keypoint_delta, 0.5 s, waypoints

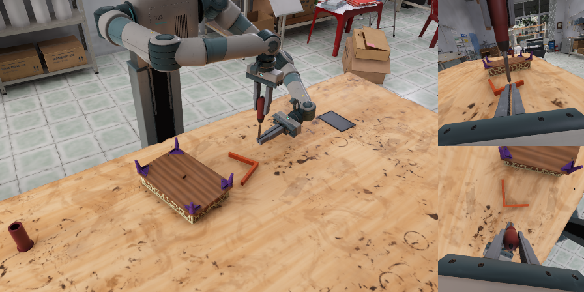R 160 707 1132, 0 100 0, -75 0 66, 35. L 168 862 1140, -81 20 -55, -56 -1 83, 5. Base. Camera 1684, 0 62 79, 100 0 0

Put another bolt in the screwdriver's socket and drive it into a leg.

R499475499475500523528501477 L509501506498499503503499496 B500500500
